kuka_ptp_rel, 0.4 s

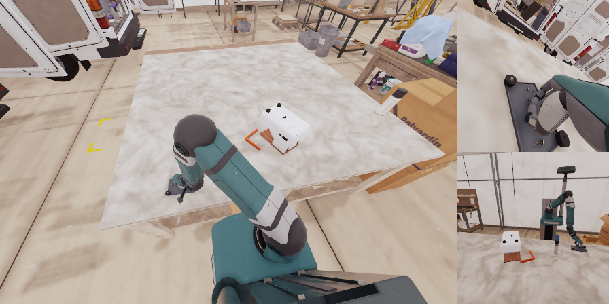R joints -45 47 125 -35 5, 401 363 7, 4 11 -99, 75 65 10, 0, tips 18 41 105, 19 54 107, 7 45 64. Torso joints 619. Base. Camera 13 161 801, 59 -10 -80, -17 -99 0

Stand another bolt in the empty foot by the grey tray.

PTP_REL {A1 0.15, A2 -0.41, A3 0.14, A4 0.26, A5 -0.11}
GRIP(0.1)
